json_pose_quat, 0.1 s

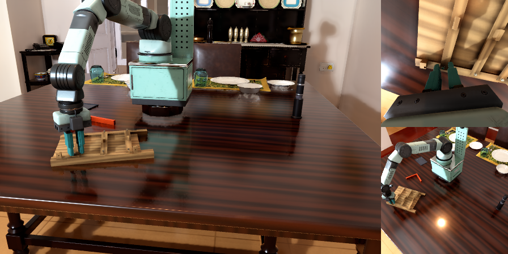R 597 -142 42, 0 -1 -100, -70 71 0, 20. Camera 1436 313 429, -94 -12 -33, -13 99 1
{"arm": {"position": [0.597, -0.142, 0.042], "rotation": [0.003, 0.378, -0.926, 0.003], "gripper": 0.020}}

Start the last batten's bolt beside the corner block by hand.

{"arm": {"position": [0.597, -0.142, 0.039], "gripper": 0.006}}
